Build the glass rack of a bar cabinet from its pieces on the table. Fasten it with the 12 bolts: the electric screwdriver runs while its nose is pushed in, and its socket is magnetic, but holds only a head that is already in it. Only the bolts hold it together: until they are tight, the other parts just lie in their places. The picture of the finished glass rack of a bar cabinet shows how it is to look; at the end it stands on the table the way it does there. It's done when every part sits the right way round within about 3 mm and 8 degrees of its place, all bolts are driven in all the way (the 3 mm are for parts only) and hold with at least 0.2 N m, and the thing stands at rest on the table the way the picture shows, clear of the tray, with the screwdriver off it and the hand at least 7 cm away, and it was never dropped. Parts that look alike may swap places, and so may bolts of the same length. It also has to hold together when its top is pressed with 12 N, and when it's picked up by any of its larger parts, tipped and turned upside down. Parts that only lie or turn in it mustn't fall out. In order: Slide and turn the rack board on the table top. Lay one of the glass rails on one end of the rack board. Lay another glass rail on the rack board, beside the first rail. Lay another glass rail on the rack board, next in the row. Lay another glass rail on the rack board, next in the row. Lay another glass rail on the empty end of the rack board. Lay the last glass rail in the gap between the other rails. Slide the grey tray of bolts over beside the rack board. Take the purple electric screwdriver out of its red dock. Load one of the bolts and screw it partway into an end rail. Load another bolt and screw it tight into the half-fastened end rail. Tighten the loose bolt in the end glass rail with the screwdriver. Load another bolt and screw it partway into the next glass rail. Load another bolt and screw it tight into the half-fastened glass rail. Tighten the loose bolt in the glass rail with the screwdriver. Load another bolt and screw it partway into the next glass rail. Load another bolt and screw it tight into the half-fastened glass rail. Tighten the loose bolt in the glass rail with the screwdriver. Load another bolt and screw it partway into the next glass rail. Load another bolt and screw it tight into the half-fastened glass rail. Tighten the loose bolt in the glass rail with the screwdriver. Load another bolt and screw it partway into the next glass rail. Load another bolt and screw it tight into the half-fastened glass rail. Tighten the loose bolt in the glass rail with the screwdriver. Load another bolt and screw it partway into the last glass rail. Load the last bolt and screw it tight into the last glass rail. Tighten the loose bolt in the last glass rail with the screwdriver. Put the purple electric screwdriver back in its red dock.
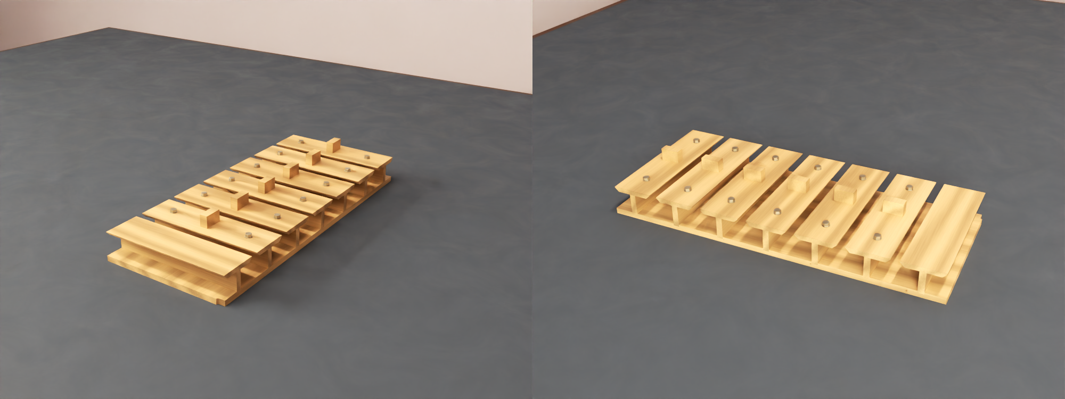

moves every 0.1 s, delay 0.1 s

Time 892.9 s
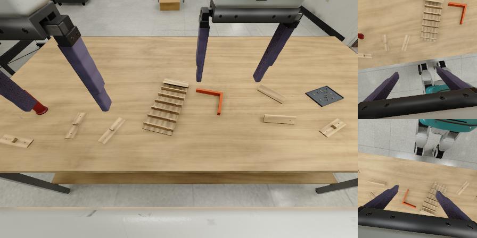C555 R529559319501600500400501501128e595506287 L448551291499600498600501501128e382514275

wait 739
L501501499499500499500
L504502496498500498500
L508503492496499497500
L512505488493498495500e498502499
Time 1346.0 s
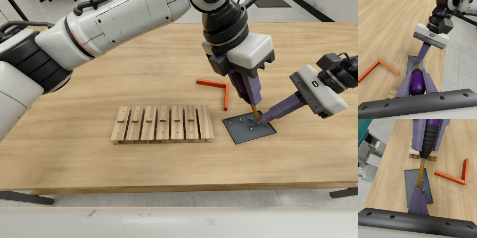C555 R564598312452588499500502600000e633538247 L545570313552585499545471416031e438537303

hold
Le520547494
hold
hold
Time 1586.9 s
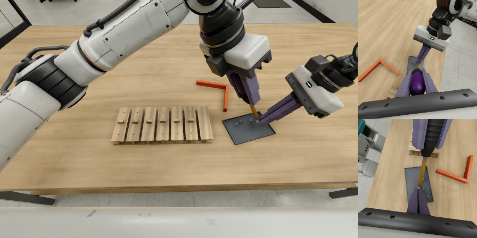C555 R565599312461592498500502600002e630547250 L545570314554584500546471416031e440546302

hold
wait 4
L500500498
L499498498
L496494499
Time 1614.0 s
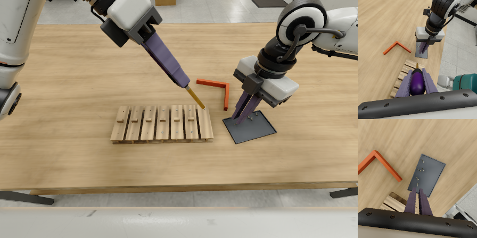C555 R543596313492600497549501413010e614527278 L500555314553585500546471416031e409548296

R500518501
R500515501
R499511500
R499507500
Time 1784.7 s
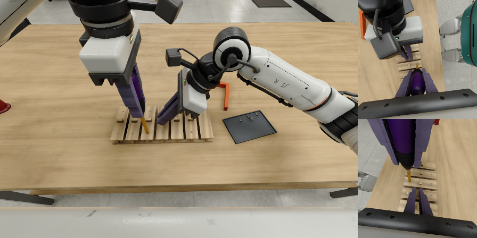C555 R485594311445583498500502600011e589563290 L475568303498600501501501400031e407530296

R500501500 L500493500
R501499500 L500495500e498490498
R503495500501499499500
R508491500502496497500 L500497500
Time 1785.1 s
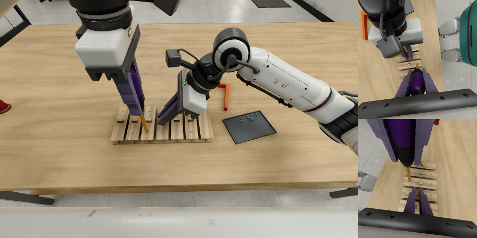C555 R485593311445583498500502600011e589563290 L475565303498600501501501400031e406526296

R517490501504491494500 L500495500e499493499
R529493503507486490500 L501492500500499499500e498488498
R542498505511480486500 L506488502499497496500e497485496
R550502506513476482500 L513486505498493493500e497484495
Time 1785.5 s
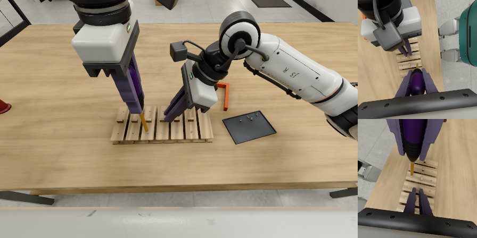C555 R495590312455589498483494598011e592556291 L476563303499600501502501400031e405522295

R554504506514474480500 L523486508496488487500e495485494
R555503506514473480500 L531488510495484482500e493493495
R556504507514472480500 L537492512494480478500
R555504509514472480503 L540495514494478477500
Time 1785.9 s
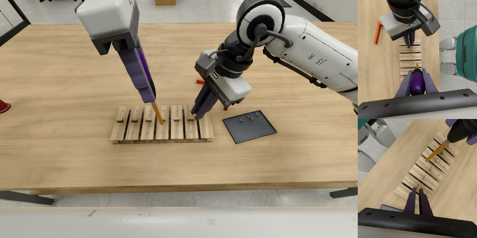C555 R519591315482598506443485581011e600547289 L487557307520598496521492403031e403519293

R555504510514473479500 L537495514494479478500
R553504510514474480500 L531496512495483481500
R547503509513476482500 L521497509497488487500
R540501507511480485496 L513497505498493492500
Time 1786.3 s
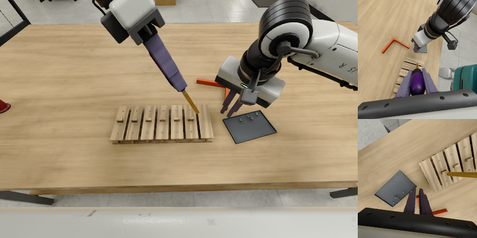C555 R540592319503598522415491553014e608544284 L500556312547588498541476412031e401525293

R528500505507486489500 L506498502499496496500
R517500504504492493500
R507500502502497497506
hold
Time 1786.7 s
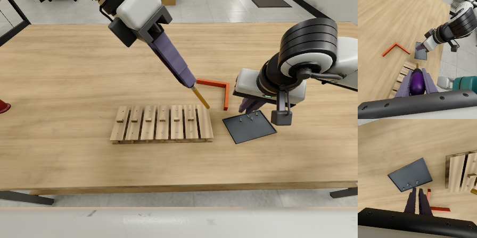C555 R553592322513593535405501532009e615542277 L504555314553585500546471416031e400527293

R500500500500500500500
hold
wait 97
R500500499499500500500
R499502498497499501500
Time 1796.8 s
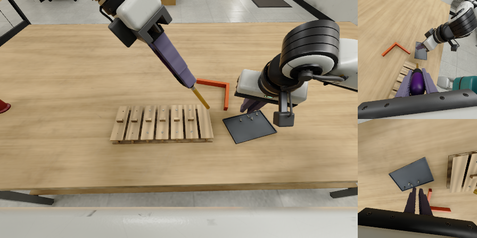C555 R554592323513593536405502531010e616542277 L504555313553585500546471416031e400527293

R499504497494499502500
R499507495490498503500
R498509493487498504500
R498510492484498504500
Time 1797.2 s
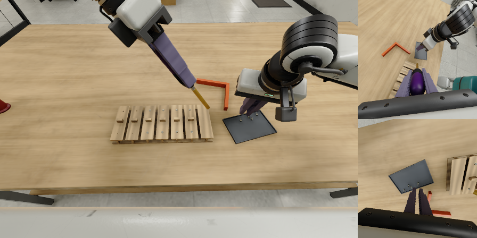C555 R553595321509596525404502529010e616542276 L504555313553585500546471416031e400527293

R498510492484497504500
R498510493487498504500
R499510495491499503500
R499511497494499502500
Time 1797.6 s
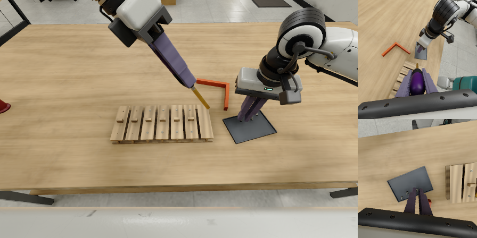C555 R552599318503600505403502525010e615544277 L504555313553585500546471416031e400527293

R500510499
R500507500
R500504500
hold
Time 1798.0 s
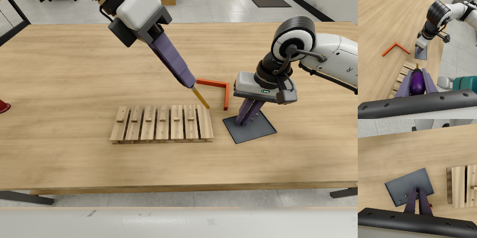C555 R552603317501600500403501524010e614545277 L504555313553585500546471416031e400527293

R500500500500500500497
hold
hold
hold
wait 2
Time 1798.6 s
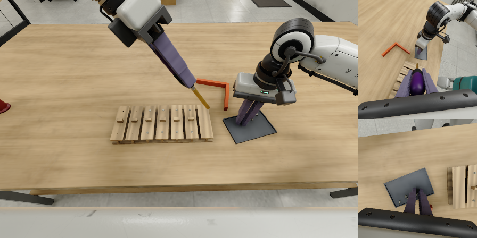C555 R552603317501600500403501524007e614546277 L504555313553585500546471416031e400527293

hold
hold
R500500500500500500497
hold
hold
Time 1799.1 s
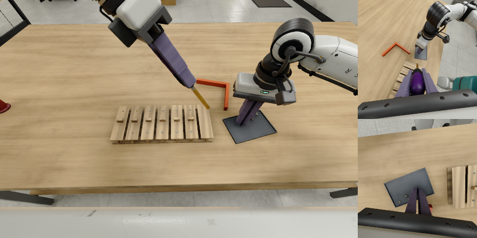C555 R552603317501600500403501524006e614546277 L504555313553585500546471416031e400527293

R500500500500500500506
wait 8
Re498511500
Le499497499
R500500499
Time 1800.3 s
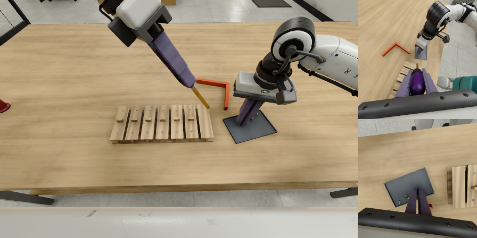C555 R552603317501600500403501525007e614547277 L504555313553585500546471416031e400526293

hold
hold
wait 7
R500499499
R501499498
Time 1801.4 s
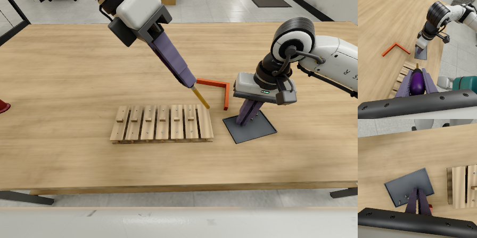C555 R552603317501600500403501524007e614548277 L504555313553585500546471416031e400526292

R503499496
R503500494
R502500494
R501501497500500500514
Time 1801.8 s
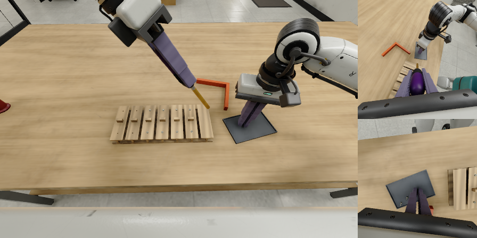C555 R553603315501600500403501524007e615548276 L504555313553585500546471416031e400526292

R501501499500500500505
hold
hold
hold
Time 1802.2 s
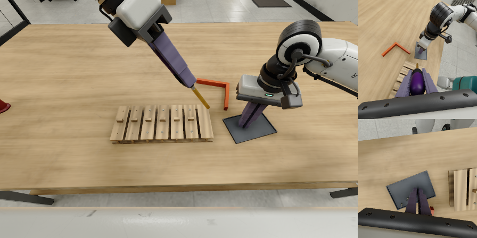C555 R553603314501600500403501524013e616548275 L504555313553585500546471416031e400526292

hold
hold
R500498500
R500495501502500499500
R500493503506500498500
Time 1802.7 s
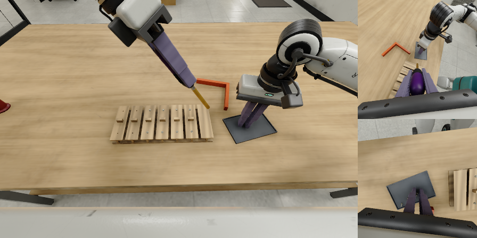C555 R553602315502600501403501524012e616547275 L504555313553585500546471416031e400526292

R501493505510500498500
R502495508513500497500
R503496509515500496500
R502495508516500496500
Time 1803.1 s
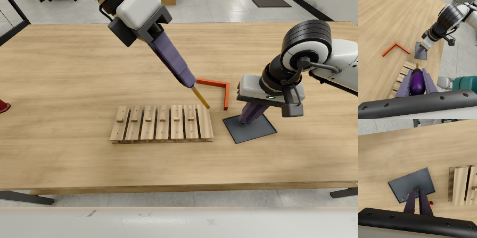C555 R554600317506598517403501525012e617547274 L504555313553585500546471416031e400526292

R502495507515500497500
R501497506510500497500
R501498504506500498500
hold
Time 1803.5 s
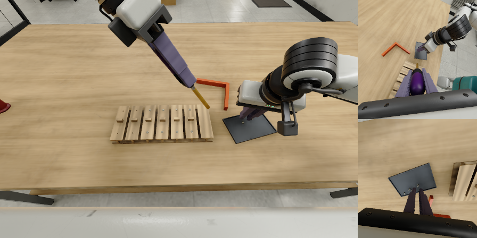C555 R555598320510593535403502525012e618546273 L504555313553585500546471416031e400526292

R500500500501500500500
R500500500
hold
Re499508499
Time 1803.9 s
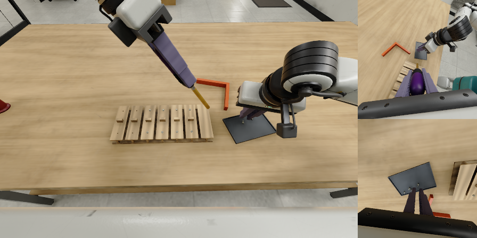C555 R555597321511593536403501525012e618547273 L504555313553585500546471416031e400526292

hold
hold
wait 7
R500501500500500500503
R500502500500502500500
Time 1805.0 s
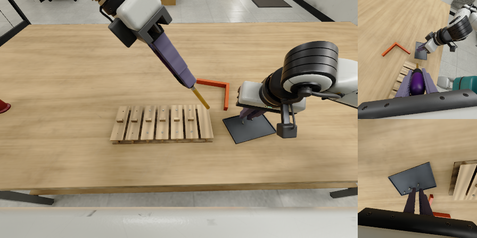C555 R555598321511593536403501525012e618549273 L504555313553585500546471416031e400526292

R500505499500504500500
R500508499500504500500
R500510499500504500495
R500508500
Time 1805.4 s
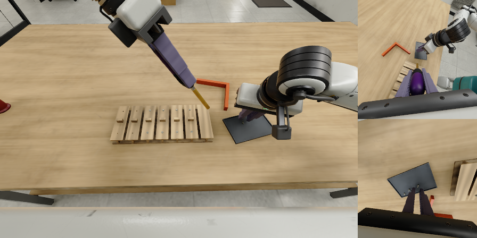C555 R555600320512593535405501530015e617551273 L504555313553585500546471416031e400526292

R500506500
hold
R500501500500500500497
hold
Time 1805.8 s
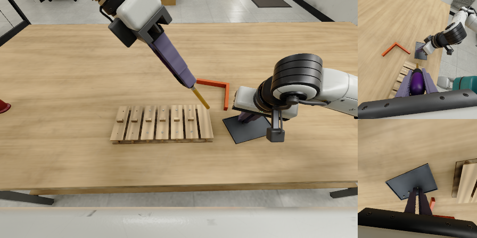C555 R555602320513593536405501531009e617551273 L504555314553585500546471416031e400526292

R500501500500500500497
hold
hold
hold
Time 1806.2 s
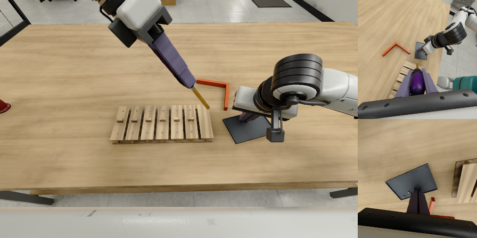C555 R555602320513593536405501531002e617551273 L504555313553585500546471416031e400526292

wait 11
R500499500
R500497500
R501493499499503502500
R503491497496508505500
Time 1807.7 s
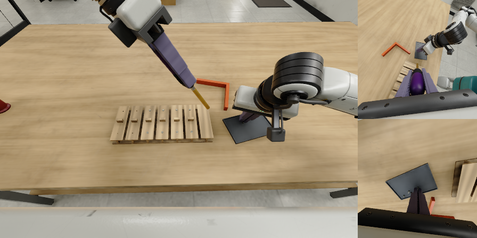C555 R555601320513593535405501532002e616551273 L504555313553585500546471416031e400526292

R506491496493515509500 L503500500
R508494496491522512500 L508500500
R509497495489526515500 L518501500
R509498494488528516500 L529501500
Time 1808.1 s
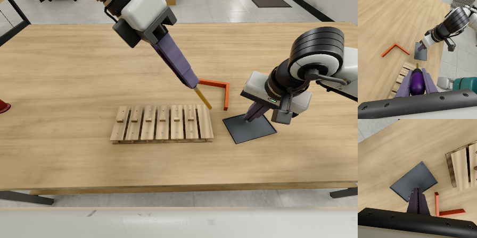C555 R558598318506597522417492556002e619549271 L506555314553585500546471416031e401526293

R509499494488529517500 L539502500
R508499494488529517500 L546502500
R508498494488529517500 L548504500
R508497495488530517500 L546506501e539495509
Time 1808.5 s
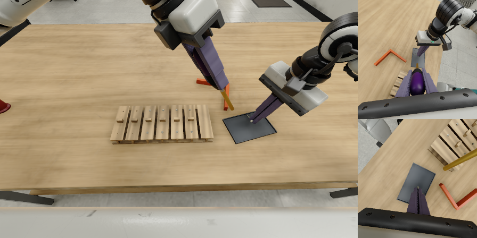C555 R561598314483599504458489590002e625549261 L527557313553585499546471416031e420524300

R508498497488528516500 L539508501
R507498497490524514500 L530508501
R505498498492518511500 L519507501
R503499499495512507500 L510506500
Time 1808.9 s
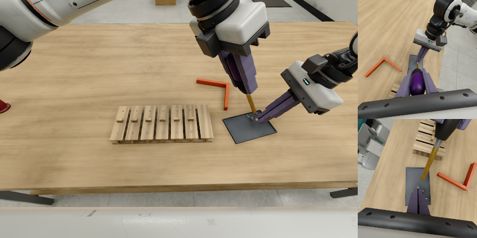C555 R564597312465594499492498600002e629548254 L540560314553585499546471416031e430524302

R501499500497506503500 L504504500
R500499500499502501500 L501502500
R500500500
hold
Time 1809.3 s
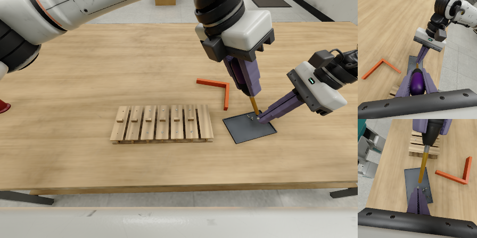C555 R564597312460592498500502600002e630547251 L542562314553585500546471416031e432525302

hold
hold
hold
hold
hold
hold
hold
hold
hold
L500499500
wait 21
L501501500
L502504499
L503507499
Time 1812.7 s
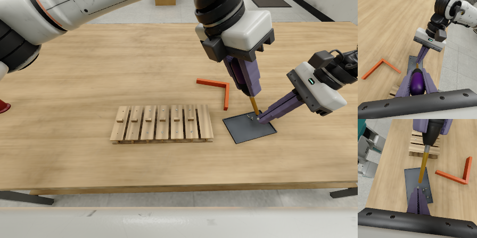C555 R564597312460592498500502600002e630547251 L542562314553585500546471416031e433525302

L505509499
L506510499
L505508499
R500499500 L503506500
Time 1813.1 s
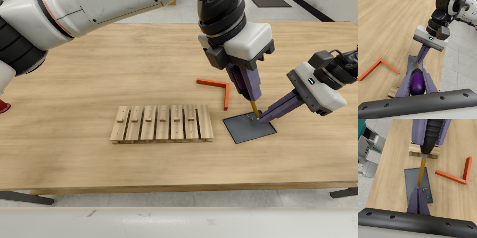C555 R564597312460592498500502600002e630547251 L544566313553585500546471416031e434527302

L502503500
L501501500505507500500
L500500500511516500500
L500500500513520500500
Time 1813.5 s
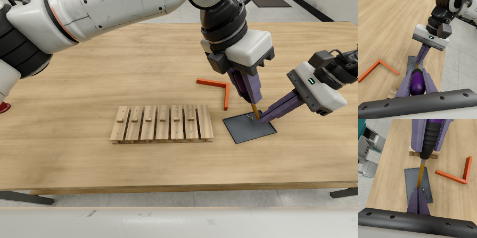C555 R564597312460592498500502600002e630547251 L545568313553585500542473413031e435528303

L500500500513520500500
L500500500514520500500
L500500500514521500500
L500500500514521500500
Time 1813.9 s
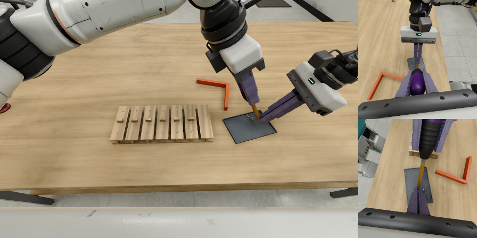C555 R564597312460592498500502600002e630547251 L545568313553584501509495401031e435529303

L501500500514520500500
L501499500514520500500
L500499500514520500500
L500499500514520500500
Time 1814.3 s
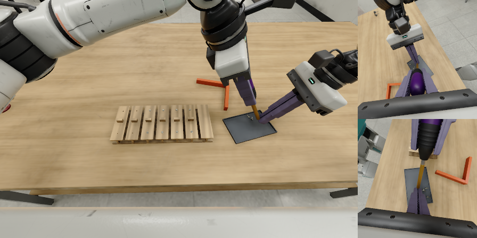C555 R564597312460592498500502600002e630547251 L545568313554584502482514403031e435530303

L500499500514520500500
L500499500509514500500
L501500500
L501500500496493500500
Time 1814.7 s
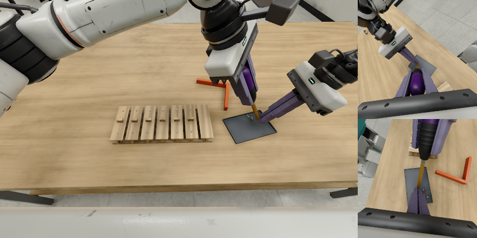C555 R564597312460592498500502600002e630547251 L545568313554584502456530415031e436531303

L501500500490484500500
L500500500487480499500
L500500500486479499500
L500500500486479500500
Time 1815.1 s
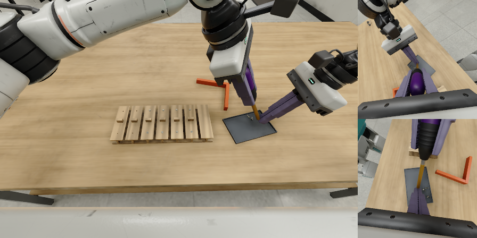C555 R564597312460592498500502600000e630547251 L545568313554584502473519405031e436531303

L500500500487479500500
L500499500487480500500
L500499500486480500500
L500500500486479500500
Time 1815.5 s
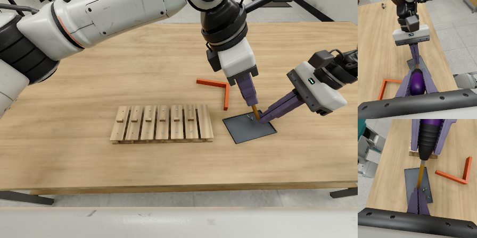C555 R564597312460592498500502600000e630547251 L545568313554584501504499400031e436531303

L500500500486480500500
L500500500486480500500
L500500500487480500500
L500499499491487500500
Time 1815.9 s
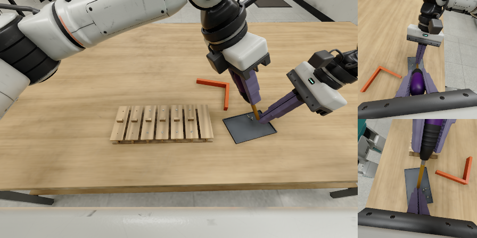C555 R564597312460592498500502600000e630547251 L545568313553585500538476411031e436531303

L500499500496495500500
hold
hold
Le522556496
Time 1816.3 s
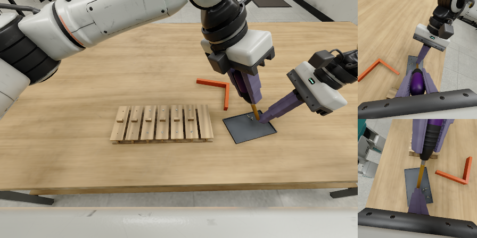C555 R564597312460592498500502600000e630547251 L545568313553585499546471416031e436531303

Re501498499
Le508522497
hold
hold
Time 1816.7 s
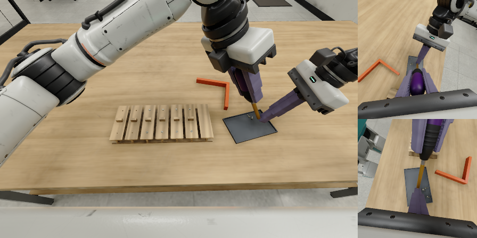C555 R564596312460592498500502600000e631546251 L545568314553585499546471416031e442545302

hold
hold
hold
L500501500
